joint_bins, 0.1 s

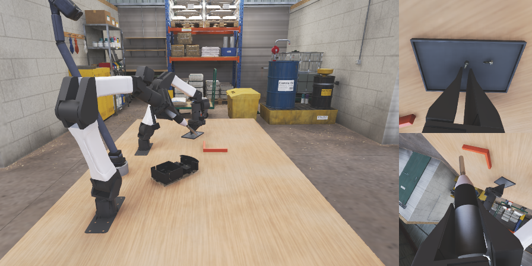R joints 69 -17 110 29 108 -33, 263 13 255, 58 64 -50, -77 22 -60, 36. L joints -37 24 98 57 87 -74, 323 545 23, 4 -3 -100, 60 80 0, 10. Camera 368 -1014 498, 0 96 -30, 100 -1 -1

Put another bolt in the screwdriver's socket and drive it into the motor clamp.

128 128 128 128 128 128 89 128 129 128 128 128 128 35
